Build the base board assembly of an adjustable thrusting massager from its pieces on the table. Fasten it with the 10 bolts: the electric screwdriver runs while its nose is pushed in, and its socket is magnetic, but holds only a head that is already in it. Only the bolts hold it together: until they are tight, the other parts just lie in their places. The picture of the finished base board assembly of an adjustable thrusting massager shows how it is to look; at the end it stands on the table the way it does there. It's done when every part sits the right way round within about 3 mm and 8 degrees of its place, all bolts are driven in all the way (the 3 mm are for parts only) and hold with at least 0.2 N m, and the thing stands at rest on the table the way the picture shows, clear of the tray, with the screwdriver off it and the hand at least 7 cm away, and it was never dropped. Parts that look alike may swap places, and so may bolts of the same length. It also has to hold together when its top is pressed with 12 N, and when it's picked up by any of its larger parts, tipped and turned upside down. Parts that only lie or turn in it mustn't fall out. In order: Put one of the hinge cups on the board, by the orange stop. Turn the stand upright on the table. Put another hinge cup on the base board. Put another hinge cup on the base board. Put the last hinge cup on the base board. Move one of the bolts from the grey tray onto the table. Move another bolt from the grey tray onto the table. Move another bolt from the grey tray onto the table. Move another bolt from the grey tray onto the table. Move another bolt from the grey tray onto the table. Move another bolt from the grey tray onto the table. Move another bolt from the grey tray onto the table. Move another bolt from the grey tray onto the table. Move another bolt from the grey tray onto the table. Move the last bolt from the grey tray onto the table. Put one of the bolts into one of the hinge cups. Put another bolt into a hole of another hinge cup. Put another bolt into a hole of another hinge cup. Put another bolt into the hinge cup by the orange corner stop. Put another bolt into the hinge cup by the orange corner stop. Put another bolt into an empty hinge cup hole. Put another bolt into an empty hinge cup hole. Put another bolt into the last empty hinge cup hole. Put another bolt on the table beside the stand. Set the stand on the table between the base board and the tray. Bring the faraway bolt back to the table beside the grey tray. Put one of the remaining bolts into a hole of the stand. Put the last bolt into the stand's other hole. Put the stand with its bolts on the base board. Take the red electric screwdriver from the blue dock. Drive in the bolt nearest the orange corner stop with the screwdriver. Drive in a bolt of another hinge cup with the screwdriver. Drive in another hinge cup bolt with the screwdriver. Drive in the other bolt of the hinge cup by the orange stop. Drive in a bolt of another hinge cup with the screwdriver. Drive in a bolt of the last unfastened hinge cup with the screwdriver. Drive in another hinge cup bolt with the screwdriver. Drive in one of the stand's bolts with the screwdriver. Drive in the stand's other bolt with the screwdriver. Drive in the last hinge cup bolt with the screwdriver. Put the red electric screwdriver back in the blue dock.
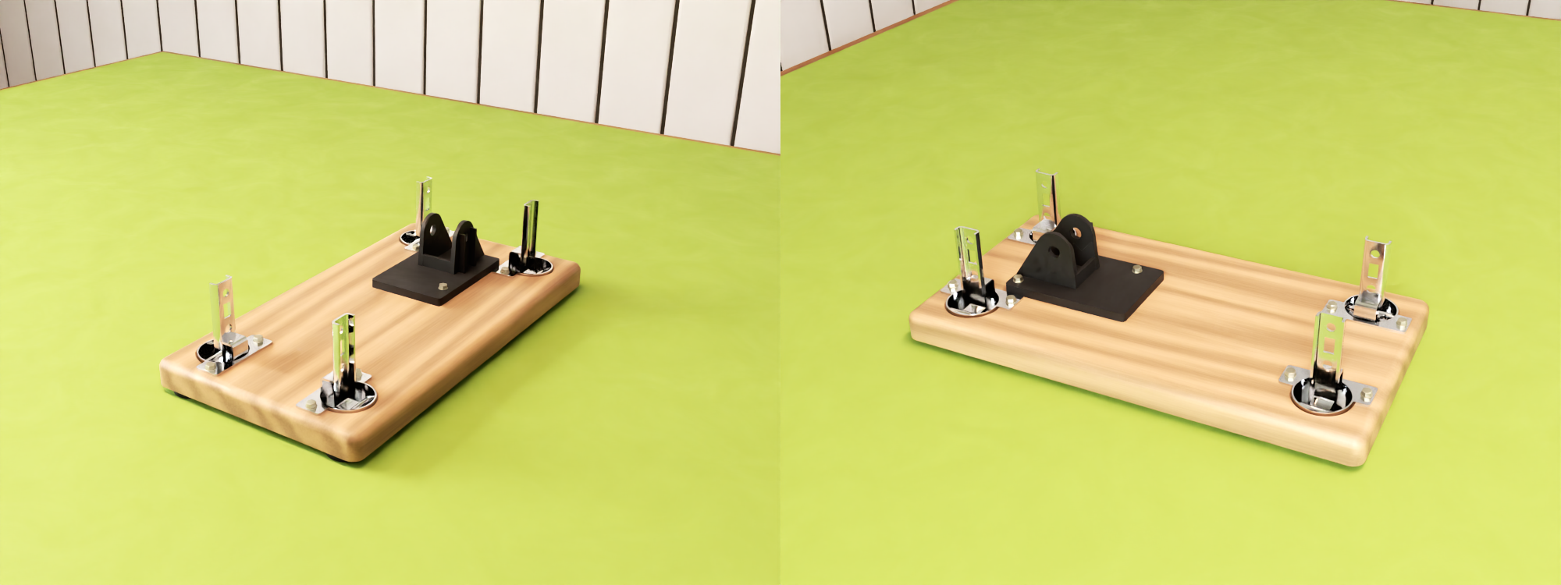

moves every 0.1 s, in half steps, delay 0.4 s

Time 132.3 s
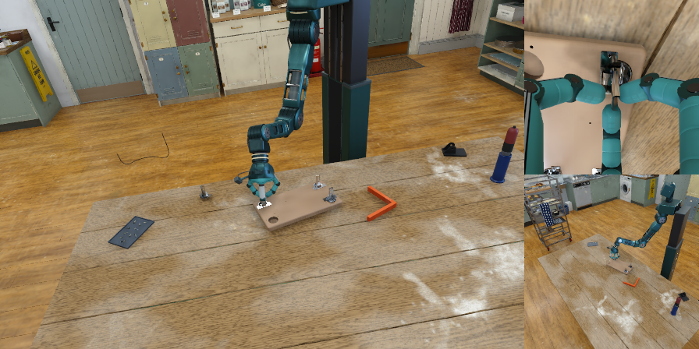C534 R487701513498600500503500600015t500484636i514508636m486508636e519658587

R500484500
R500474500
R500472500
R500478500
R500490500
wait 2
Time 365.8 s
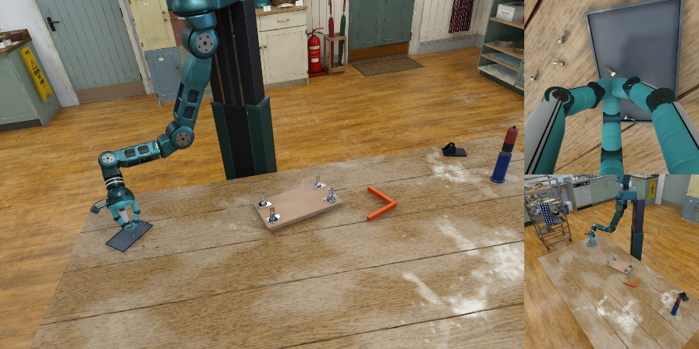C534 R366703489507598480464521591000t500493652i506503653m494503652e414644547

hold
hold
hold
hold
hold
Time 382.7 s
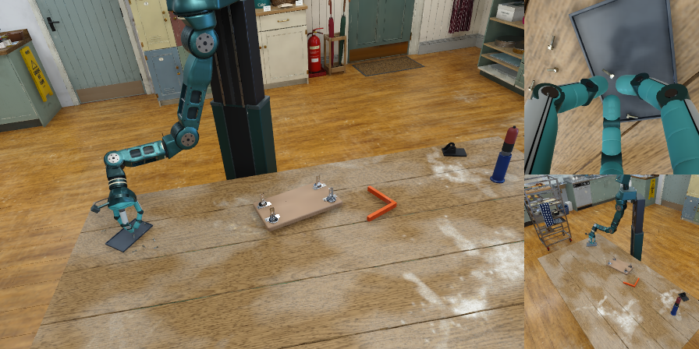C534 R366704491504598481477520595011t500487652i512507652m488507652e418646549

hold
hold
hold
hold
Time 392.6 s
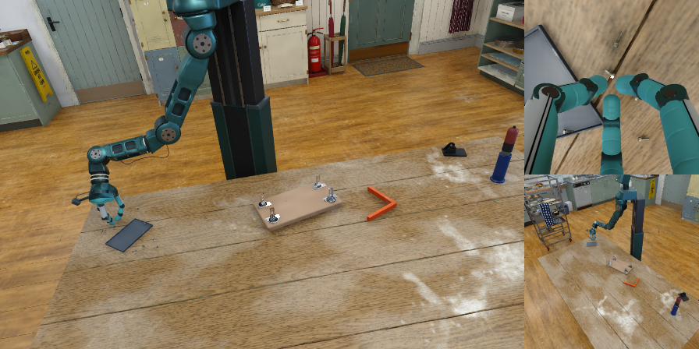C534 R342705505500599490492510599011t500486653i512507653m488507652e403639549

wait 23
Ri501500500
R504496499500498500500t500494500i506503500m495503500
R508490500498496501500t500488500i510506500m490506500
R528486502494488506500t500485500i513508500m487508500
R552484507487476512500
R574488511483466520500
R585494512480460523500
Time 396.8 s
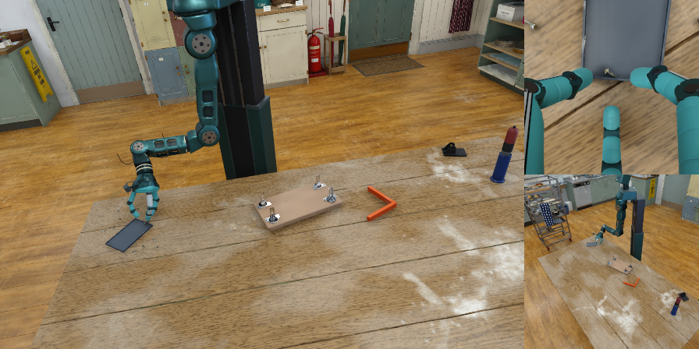C534 R373705509482591463441520578044t500470653i526515653m474515652e437652561

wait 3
R499500498
R497498490
R495496483
R493494477
R493494477
R493496477
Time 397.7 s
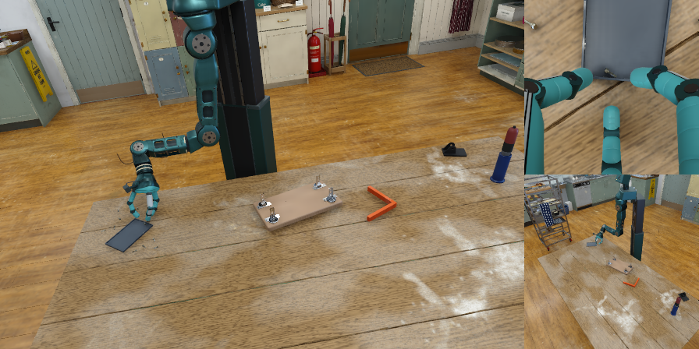C534 R373705508482591463441520578044t500470653i526515653m474515652e437652561

R494498481
R497502489
R499506496
R500508500
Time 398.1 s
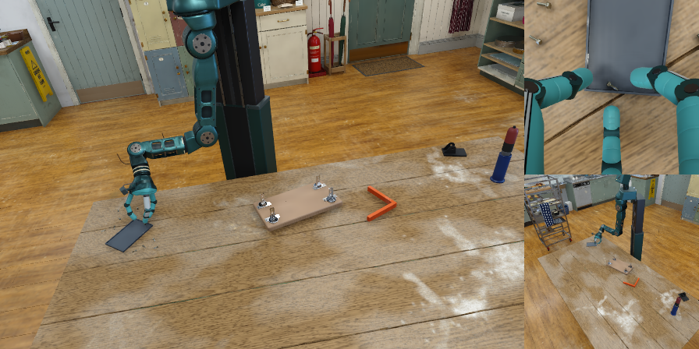C534 R372704504482591463441520578044t500470653i526515653m474515652e434652559

R500508500
R500508500
R500508500
R500506500
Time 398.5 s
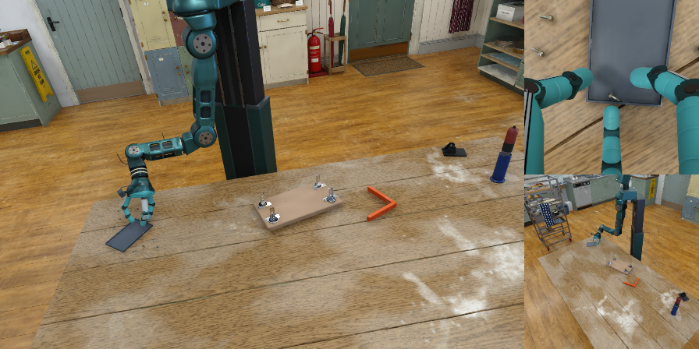C534 R371705501482591463441520578044t500470653i526515653m474515652e433651558

R499502498
R498500494
R495500491
R495500489
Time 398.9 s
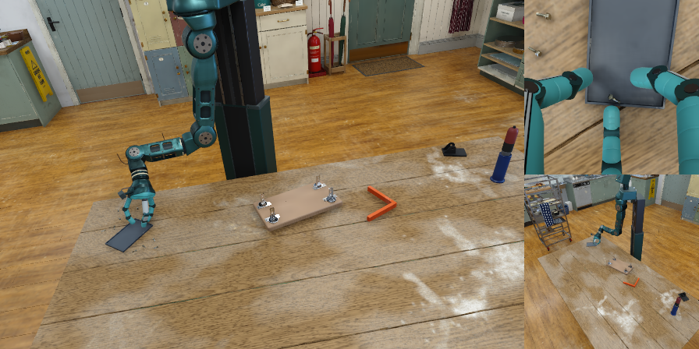C534 R371706501482591463441520578044t500470653i526515653m474515652e433651558

R493500485500500500500
R492502481
R492502481m506497500
R492506480m509495500
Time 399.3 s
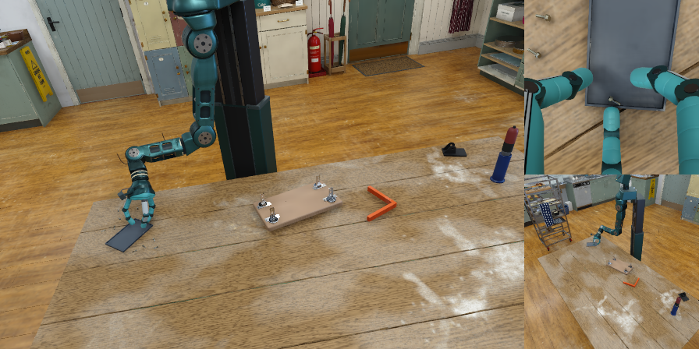C534 R371706501482591463441520578045t500470653i526515653m472516653e432651558

R492506480m511493499
R492502481m514492498
R493498485m516491497
R494492487m519489497
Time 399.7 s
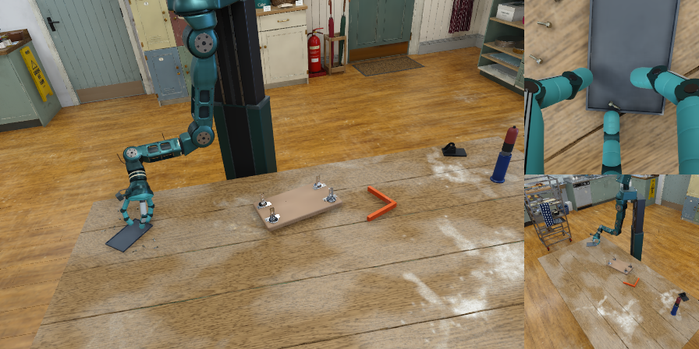C534 R370706499483592464442520579050t500470653i526515653m466519653e430651557

R495488489m520488495
R496484493m521488494
R500488500m503498499
Rm493504502
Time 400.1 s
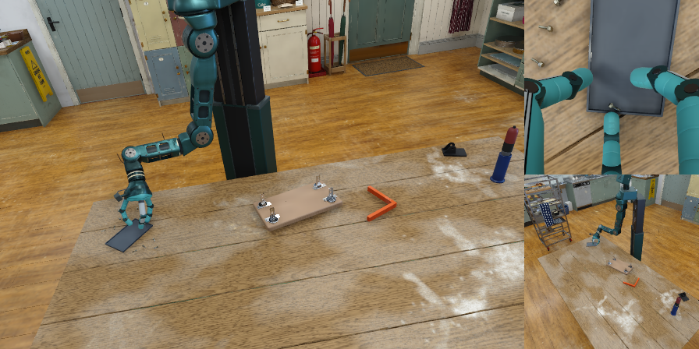C534 R370705498483592465442519579051t500470653i526515653m464521654e430651556

Rm491505503
hold
hold
Rm498501500
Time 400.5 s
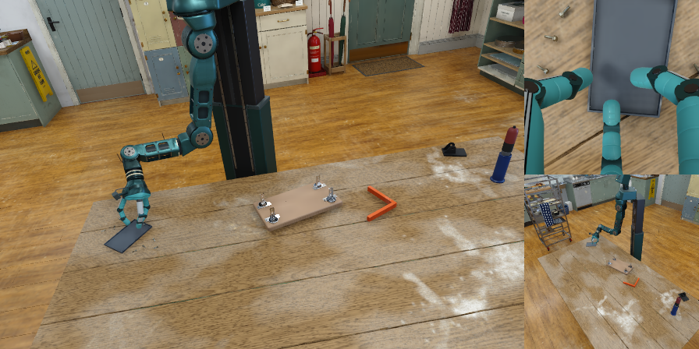C534 R369702496482591464441520579037t500470653i526515653m483510650e430651556

hold
hold
hold
hold
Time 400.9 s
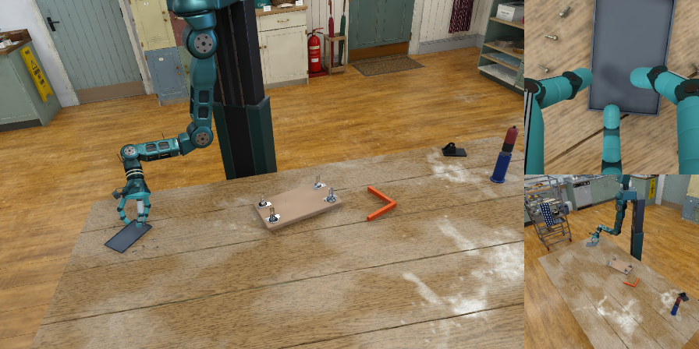C534 R369702497482591463441520578043t500470653i526515653m474515653e430651557

R501502504
R503504510
R508506519
R510510526
R511512530
R508510527
R505506517
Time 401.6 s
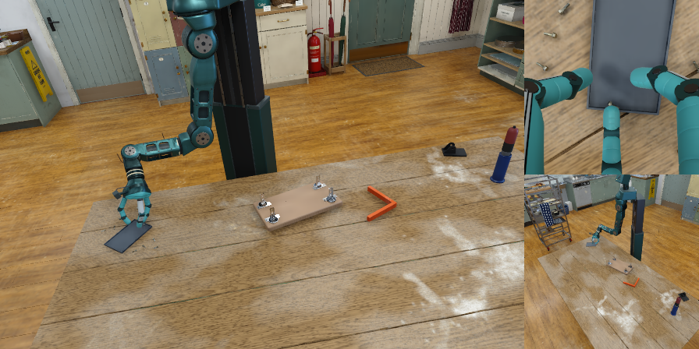C534 R369703498482591463441520578044t500470653i526515653m474515653e430651557

R502504508
hold
hold
hold
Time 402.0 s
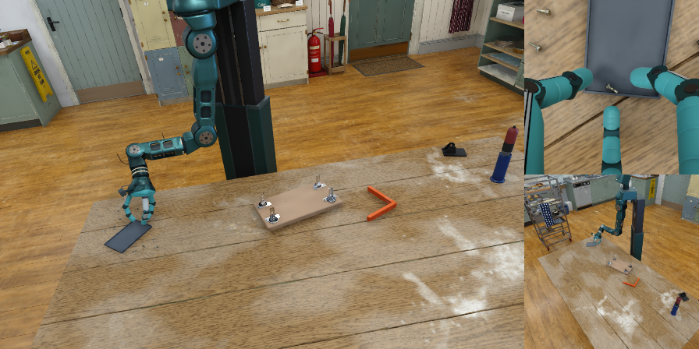C534 R371705504482591463441520578044t500470653i526515653m474515653e434651559

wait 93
Rt500506500i495497500m505497500
R501498502502502499500
R501498502501504498500t500506500i495497500m505497500
R501496502503506497500t500505500i495497500m505497500
R499492504508514493500t500503499i496498499m503498499
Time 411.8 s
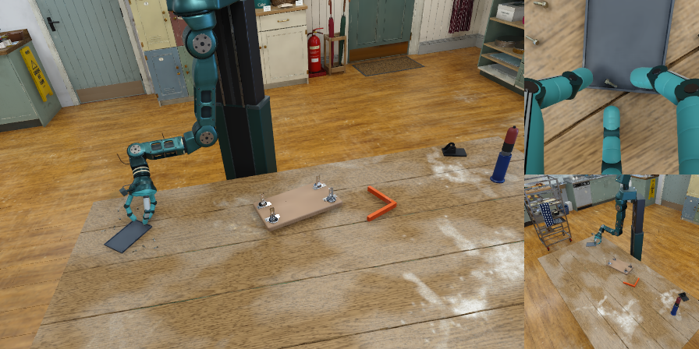C534 R371705505482591463441520578044t500470653i526515653m474515653e434652559

R498490509511522488500t500510496i488493495m512493495
R497488511513530481500t500517492i480489489m520488489
R497486511516540478500i482490490
R498486509516548476500t500493503i508504504m493504504
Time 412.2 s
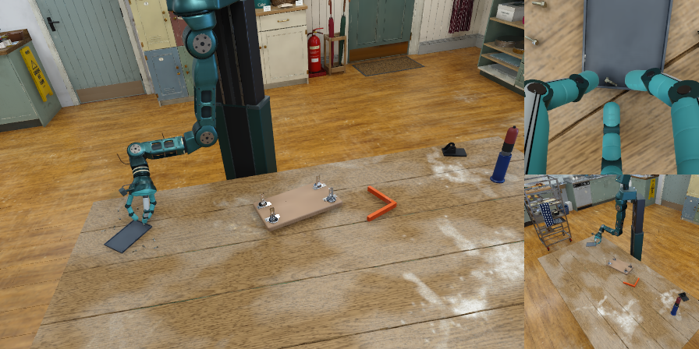C534 R372705505483592465444520580031t500477653i521512653m479512653e434652559

R500488506515556474500
R498492501513560473500t500490505
R498500494506562473500
R498504488503560476500
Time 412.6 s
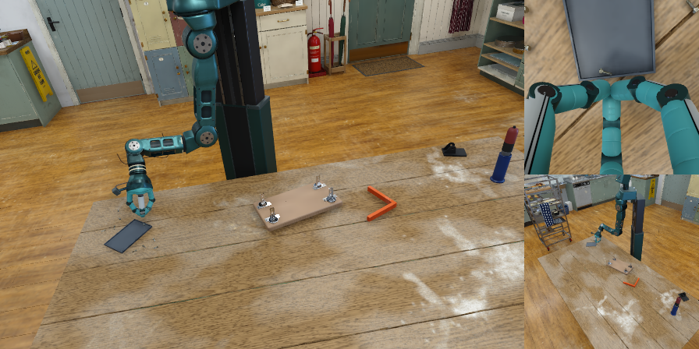C534 R371702508488597478466517593000t500491647i506504646m494504646e434651559

R499506484501552481500
R497508484498540486500
R498508488496526493500
R498506492497516497500
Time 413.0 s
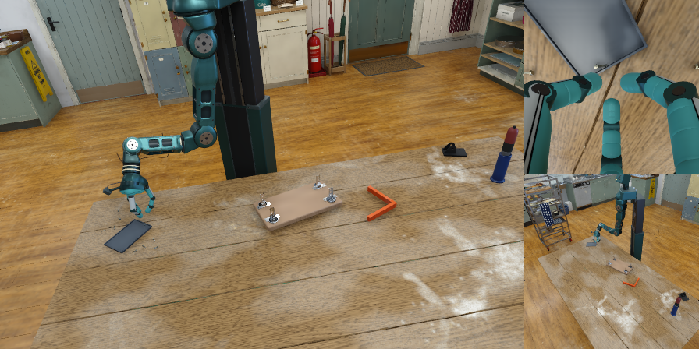C534 R371701508501599489512511599023t500480653i517510652m483510652e433651558

R499506496
R499506498
R500506500500500500500
hold
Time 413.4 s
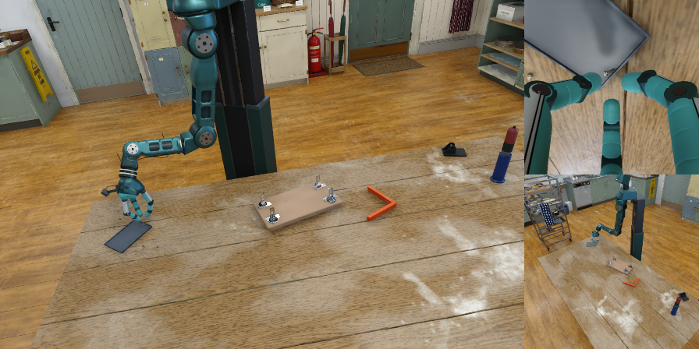C534 R371703505509599486542509590024t500480653i517510652m483510652e433651557

hold
hold
hold
hold
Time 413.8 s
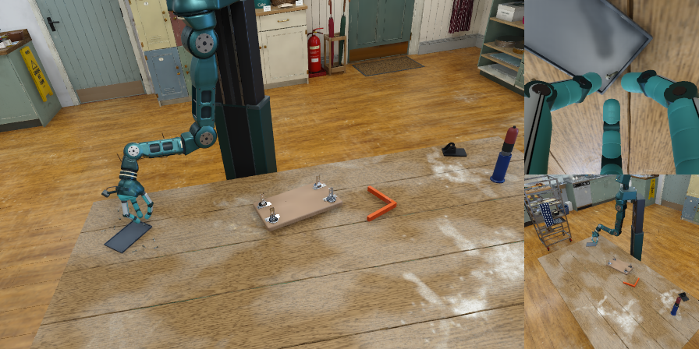C534 R371704504509599486545509589024t500480653i517510652m483510652e433651557

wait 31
R502500499
R504504493
R508508485
R509510483
R509512483
R505510488
R501508496
